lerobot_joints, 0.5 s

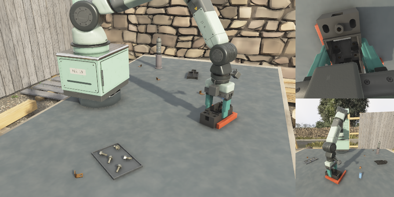R joints -17 64 -23 88 37 37 88, 536 -12 42, -1 1 -100, -92 39 1, 60. Camera 638 -919 476, -36 84 -40, 92 39 -1
{"j1.pos": -17.0, "j2.pos": 64.0, "j3.pos": -23.1, "j4.pos": 87.7, "j5.pos": 37.2, "j6.pos": 36.6, "j7.pos": 88.2, "grip.pos": 64}

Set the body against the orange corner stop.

{"j1.pos": -17.2, "j2.pos": 64.9, "j3.pos": -23.3, "j4.pos": 85.9, "j5.pos": 37.1, "j6.pos": 37.3, "j7.pos": 89.0, "grip.pos": 53}
